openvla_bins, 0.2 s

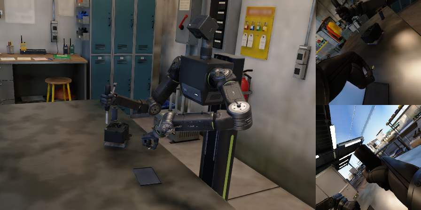R -230 -29 1566, 65 18 -74, -75 -2 -66, 0, tips 30 54 86, 16 29 61, 5 27 61, -7 24 58, -18 23 57. L -37 205 1429, -9 92 38, 79 30 -54, 0, tips 17 -34 90, 16 -44 91, 6 -38 53, -8 -36 47, -18 -35 43. Base. Camera 699, 6 -96 -28

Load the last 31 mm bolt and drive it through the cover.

128 128 128 128 128 128 0 128 128 128 128 128 128 128 128 128 128 128 128 128 128 128 132 117 134 135 103 120 1 128 128 128 129 128 127 128 128 128 128 128 128 128 128 128 128 128 128
